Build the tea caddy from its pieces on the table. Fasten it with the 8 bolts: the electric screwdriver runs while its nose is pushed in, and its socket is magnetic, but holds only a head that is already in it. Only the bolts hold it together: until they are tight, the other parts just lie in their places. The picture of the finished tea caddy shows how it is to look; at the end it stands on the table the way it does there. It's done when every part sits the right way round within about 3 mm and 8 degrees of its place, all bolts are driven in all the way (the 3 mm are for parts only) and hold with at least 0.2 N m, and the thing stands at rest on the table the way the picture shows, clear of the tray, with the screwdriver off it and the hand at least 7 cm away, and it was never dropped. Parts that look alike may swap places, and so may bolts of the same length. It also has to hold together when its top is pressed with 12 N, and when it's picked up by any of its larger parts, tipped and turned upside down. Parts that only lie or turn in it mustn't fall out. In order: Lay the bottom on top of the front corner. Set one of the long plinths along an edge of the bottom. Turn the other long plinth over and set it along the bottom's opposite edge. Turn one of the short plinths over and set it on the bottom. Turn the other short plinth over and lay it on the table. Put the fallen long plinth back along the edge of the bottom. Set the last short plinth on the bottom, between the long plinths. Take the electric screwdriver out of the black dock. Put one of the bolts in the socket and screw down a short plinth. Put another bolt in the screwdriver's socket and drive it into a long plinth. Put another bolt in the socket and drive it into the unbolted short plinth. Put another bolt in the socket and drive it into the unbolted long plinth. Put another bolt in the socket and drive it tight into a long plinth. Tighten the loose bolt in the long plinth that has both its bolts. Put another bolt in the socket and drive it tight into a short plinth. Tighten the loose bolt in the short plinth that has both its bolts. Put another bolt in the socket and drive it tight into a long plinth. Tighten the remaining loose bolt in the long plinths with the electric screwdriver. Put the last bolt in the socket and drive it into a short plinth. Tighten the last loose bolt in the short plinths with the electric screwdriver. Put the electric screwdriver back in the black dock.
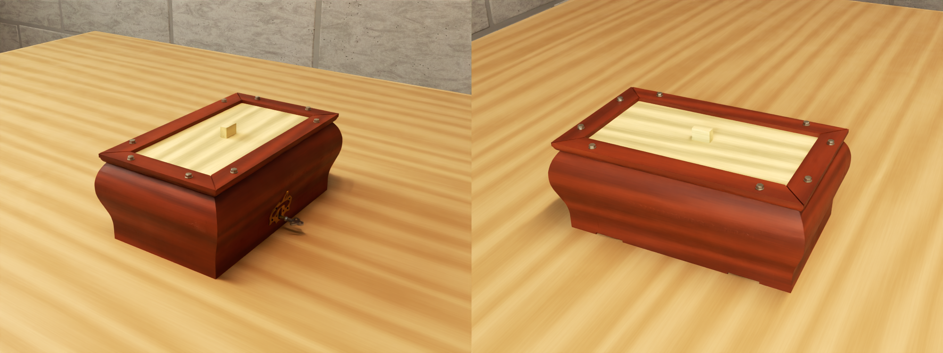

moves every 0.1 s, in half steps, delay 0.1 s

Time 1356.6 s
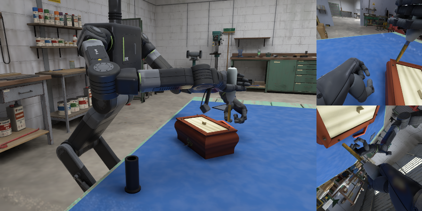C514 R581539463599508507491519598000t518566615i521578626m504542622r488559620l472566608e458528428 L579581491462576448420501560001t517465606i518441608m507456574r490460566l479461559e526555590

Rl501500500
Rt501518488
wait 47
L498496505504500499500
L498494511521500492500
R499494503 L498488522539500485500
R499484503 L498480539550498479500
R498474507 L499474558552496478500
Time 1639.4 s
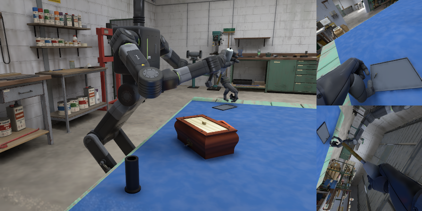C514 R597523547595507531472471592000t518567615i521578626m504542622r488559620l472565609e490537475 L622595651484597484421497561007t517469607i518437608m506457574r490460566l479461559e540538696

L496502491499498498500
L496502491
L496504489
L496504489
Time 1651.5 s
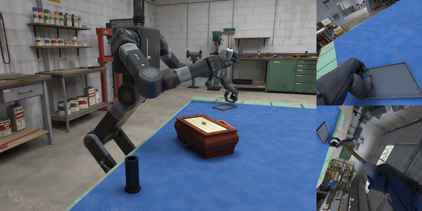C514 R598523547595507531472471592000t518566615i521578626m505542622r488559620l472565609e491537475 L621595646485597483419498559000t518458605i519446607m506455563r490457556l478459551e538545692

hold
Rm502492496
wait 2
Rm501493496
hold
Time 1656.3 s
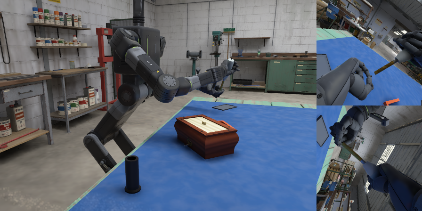C514 R609536578595506530472470591000t518567615i521578626m504542621r488559620l471565609e507546497 L588569596519535408402501480000t518459605i519446607m506455563r490457556l478459551e485574665

Rl500499500
Rl501499500
hold
Rm501494497
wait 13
Li504516488
hold
hold
hold
hold
Rt502519487
hold
hold
hold
hold
hold
hold
hold
hold
hold
hold
Li504515487
hold
hold
hold
hold
L500496500
L502492499
L503488497
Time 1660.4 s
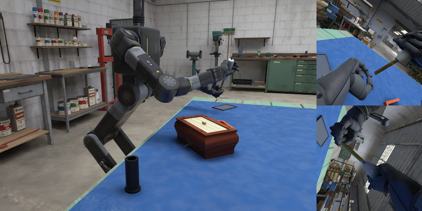C514 R609536578595506530472470591000t518567615i521578626m504542622r488559620l472564609e507546497 L588568596519535408402501480000t518459605i519446607m506455563r490457556l478459551e486574665

L502488495
L500488496
L500488496
hold
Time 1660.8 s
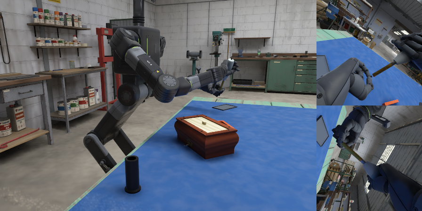C514 R609536578595506530472470591000t518567615i521578626m504542622r488559620l472564609e507546497 L589566595519535408402501480000t518459605i519446607m506455563r490457556l478459551e487575663

Rt501518488 L499494498
L499496498
hold
L499496496i504516487
L500496496
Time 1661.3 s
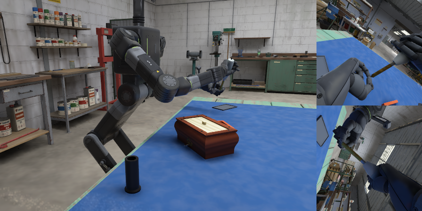C514 R609536578595506530472470591000t518567615i521578626m504542622r488559620l472564609e507546496 L589566595519535408402501480000t518459605i519446607m506455563r490457556l478459551e487575663

L500498496
L502500495
L500498496
hold
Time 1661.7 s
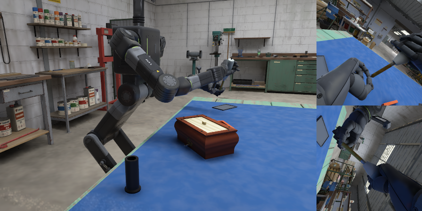C514 R609536577595506531472471591000t518567615i521578626m504542622r488559620l472564609e507546496 L589566595519535408402501480000t518459605i519446607m506455563r490457556l478459551e487575662

L496496500
L496496501
L496496501
L498496501
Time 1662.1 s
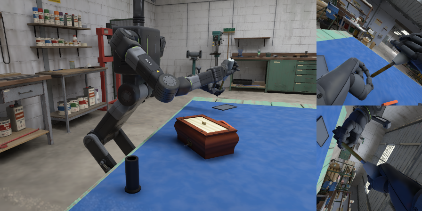C514 R609536578595506531472470591000t518567615i521578626m504542622r488559620l472564609e507546496 L589566595519535408402501480000t518459605i519446607m506455563r490457556l478459551e487575663

L500496500
hold
L502498499
L501500497
L501500497
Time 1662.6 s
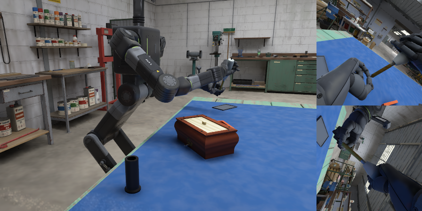C514 R609536578595506530473470591000t518567615i521578626m504542622r488559620l472564609e507546496 L589566595519535408402501480000t518459605i519446607m506455563r490457556l478459551e487575663

hold
L499498496
L494498496
L492498497
Rm501494497
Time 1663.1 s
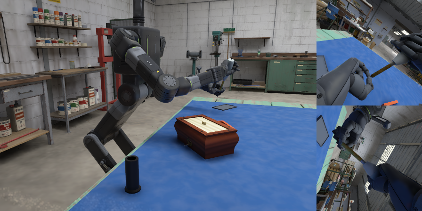C514 R609536578595506531472470591000t518567615i521578626m504542622r488559620l472564609e507546496 L589566595519535408402501479000t518459605i519446607m506455563r490457556l478459551e487575662

L497498497
L497498497
hold
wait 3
Lt501486492
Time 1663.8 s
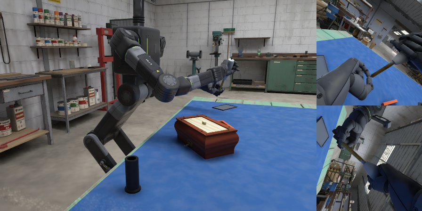C514 R609536577595506531472471591000t518567615i521578626m504542622r488559620l472564609e507546496 L589566594519535408402501480000t518459605i519446607m506455563r490457556l478459551e486575662

hold
hold
Li504516486
hold
hold
hold
hold
hold
Rt502519487
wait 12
Lt501487493
hold
hold
hold
hold
Rt501518488
hold
hold
hold
hold
hold
hold
hold
L500496500
L503496501
L502494499e508500510
L504492499
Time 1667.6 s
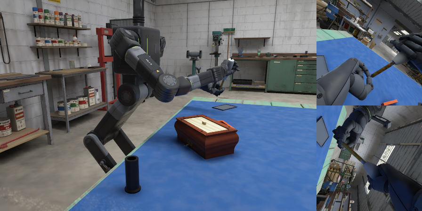C514 R609536577595506531472470591000t518567615i521578626m504542622r488559620l472564609e507546496 L589566595519535408402501480000t518459605i519446607m506455563r490457556l478459551e487575663

L503490497e511498513
L500488494
L499488492e507498506
Rl499500500 L499486492
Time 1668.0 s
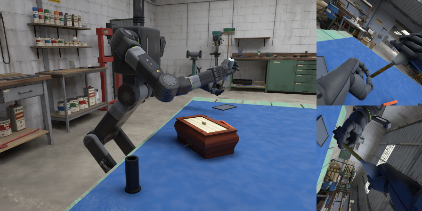C514 R609536577595506531472470591000t518567615i521578626m504542622r488559620l472564609e507545496 L589565594519535408402500480000t517459605i519446607m506455563r490457556l478459551e489575665

Rt502519487 L500486494
L500486494
Rl501500500
hold
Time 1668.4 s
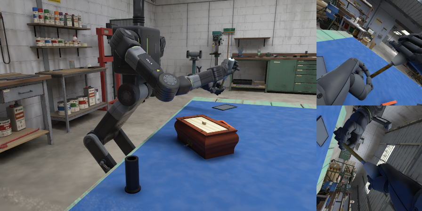C514 R609535577595507531472470591000t518567615i521578626m504542622r488559620l471565609e507545496 L589564594519535408402500480000t517458605i519446607m506455563r490457556l478459551e489575665

hold
hold
hold
hold
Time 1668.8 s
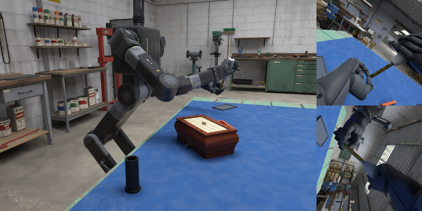C514 R609535577595507531472470591000t518567615i521578626m504542622r488559620l471565609e507545496 L589564593519535408402500480000t517459605i519446607m506455563r490457556l478459551e489575665

hold
hold
hold
hold
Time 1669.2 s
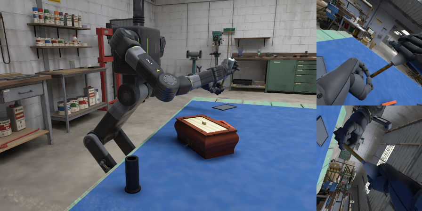C514 R609535577595507531472470591000t518567615i521578626m504542622r488559620l472565609e507545496 L589564593519535408402500480000t517459605i519446607m506455563r490457556l478459551e489575665

hold
Ll500500499
Lt502492497i503513489
L499496498t501496499i502510492
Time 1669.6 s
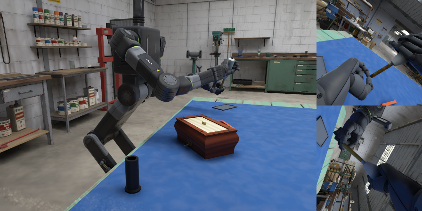C514 R609535577595507531472470591000t518567615i521578626m504542622r488559620l472565609e507545496 L589564593519535408402500480000t517459605i519446607m506455563r490457556l478458551e489575665

L498498501t501497499i502507494
L498500501t501498500i501505496
L498502501t500497498i499500501l500500501
L498504501
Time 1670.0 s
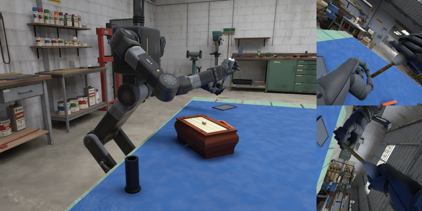C514 R609536577595507531472470591000t518567615i521578626m504542622r488559620l472565609e507545496 L589565594519535408402500479000t518460606i521448605m506455563r490457556l478459550e489574666

L499504503m500501501r500500501l501500501
L499506503500500500500t500498499m500501502l501500501
L499508503m500501503r500501502l501501502
L497510503i499500501r500501502
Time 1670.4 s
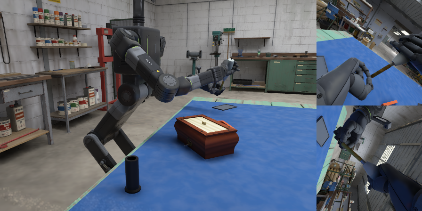C514 R609536578595506531472471592000t518567615i521578626m504542622r488559620l472565609e507546497 L589566595519534408402501480000t518459606i520448606m506456564r490457557l478459552e488574667

L496514506m500500502r500501502l500501502
L495516508m500500502r500500502
L497516508t500499499m500500502l500500502
L499514509m500500502r500500501
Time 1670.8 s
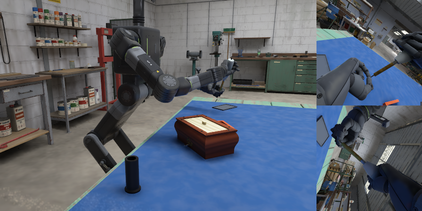C514 R609536578595506531472471592000t518567615i521578626m504542622r488559620l472565609e507546497 L589569596519535408402500480000t517459606i519447607m506456567r490458560l478460554e487573669

L499496498
Lr500501501
hold
hold
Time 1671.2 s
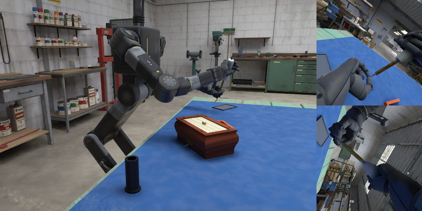C514 R609536578595506530472470591000t518567615i521578626m504542622r488559620l472565609e507546497 L589569596519535408402500480000t517459606i519447607m506456568r490459561l478460555e487573669

Lm500500501
hold
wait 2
L498500501
L501502502
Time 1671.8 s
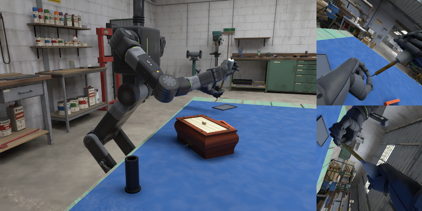C514 R609536578595506530472470591000t518567615i521578626m504542622r488559620l472565609e507546497 L589569596519535408402501480000t517459606i519447607m507456569r490459561l478460555e487573669

L501504504
L501504504
hold
L498500501502500499500
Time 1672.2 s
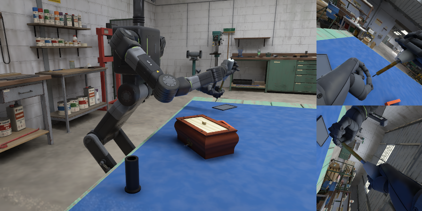C514 R609536578595506530472470591000t518567615i521578626m504542622r488559620l472565609e507546497 L589570597519535408402501480000t517459606i519447607m507456569r490459561l478460555e488573671

Lt500499500
hold
hold
Rl501499500 Li500501500
hold
hold
Rm501493496
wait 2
Rm501494498
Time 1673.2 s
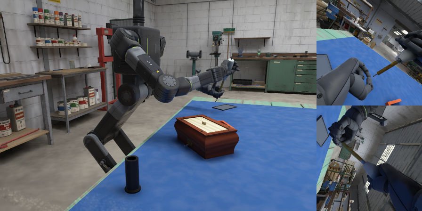C514 R609536578595506530472470591000t518567615i521578626m505542621r488559620l472564609e507546497 L589570597520535408402501480000t517459606i519447607m507456569r490459561l478460555e488573671

hold
Rm501493497
Rm502491495
Rt501518488l499500500
Rm501492495
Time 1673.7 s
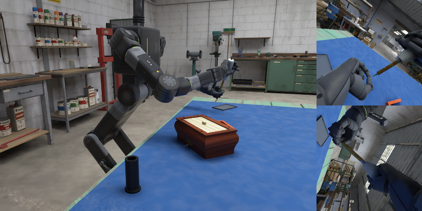C514 R609536578595506530472470591000t518567615i521578626m504542622r488559620l472564609e507546497 L589570597520535408402501480000t517459606i519447607m507456569r490459561l478460555e488573671

hold
Rm501493496
Rm501494497
hold
Rl501500500
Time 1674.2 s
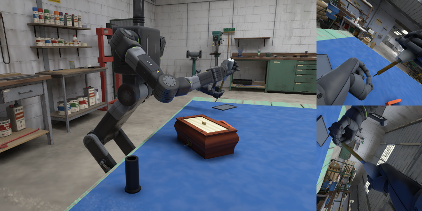C514 R609536578595506530472470591000t518567615i521578626m504542622r488559620l471565609e507546497 L589570597520535408402501480000t517459606i519447607m507456569r490459561l478460555e488573671

Rm501493496
hold
hold
Rm500494497
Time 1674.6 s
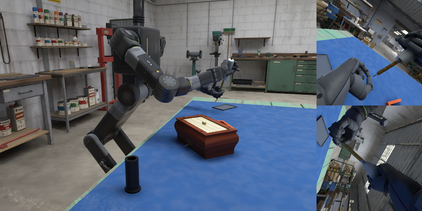C514 R609536578595506530472470591000t518566615i521578626m505542622r488559620l472565609e507546497 L589570597520535408402501480000t517459606i519447607m507456569r490459561l478460555e488573671

hold
hold
Rm500494497
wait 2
Rm501491495
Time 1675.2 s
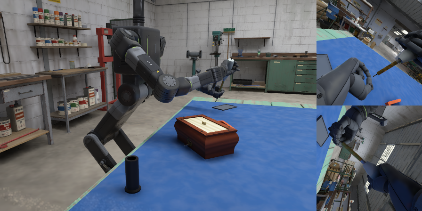C514 R609536578595506530472470591000t518567615i521578626m504542622r488559620l472565609e507546497 L589570597520535408402501480000t517459606i519447607m507456569r490459561l478460555e488573671

hold
Rm501492496
Rm501494497
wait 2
Rm501493496
hold
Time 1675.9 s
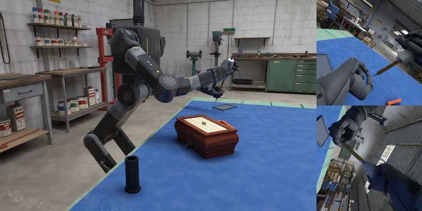C514 R609536578595506530472470591000t518567615i521578626m504542622r488559620l472565609e507546497 L589570597520535408402501480000t517459606i519447607m507456569r490459561l478460555e488573671

hold
Rm501494497
hold
hold
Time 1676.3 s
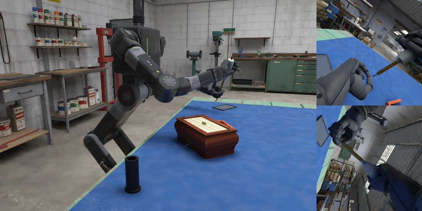C514 R609536578595506530472470591000t518567615i521578626m504542622r488559620l472565609e507546497 L589570597520535408402501480000t517459606i519447607m507456569r490459561l478460555e488573671

Rm501493496
R497492497
R495486493
R490478480m501494497
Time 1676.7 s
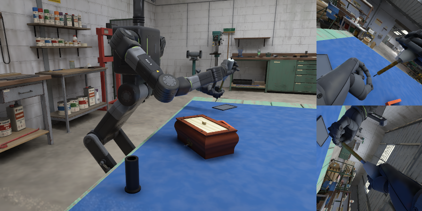C514 R609535577595506530473470592000t518567615i521578626m505542621r488559620l472565609e507545496 L589570597520535408402501480000t517459606i519447607m507456569r490459561l478460555e488573671

R483472466m500495498
R476468447498500501500 L501492502504504500500i500500499m500500501r500500501l501501501
R470466432m501494497 L505482507513512501500t501502500i500497500m500500502r500500502l500500502
R467464420t501519487m500494497 L510466515524522501500t500505500i499495501l500500502
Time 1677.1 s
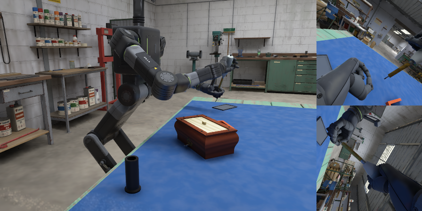C514 R604530568595506530473471592000t519567615i521578626m505543623r488559620l472565609e503541486 L589569598516539409401501483000t517459606i519446607m507456570r490459562l479460556e491572673

R467468419m500493497 L512450521537532503500t500506500i499495501m500500502r500500502l500500502
R468472422499498503500m501491495 L514444525543540501500m500500502r500500502l500500502
R471476430m502490494 L516442526547542499500i500498500m500500502r500500502
R479480444m501493496 L518446525547542495500m500500502r500500502l500500501
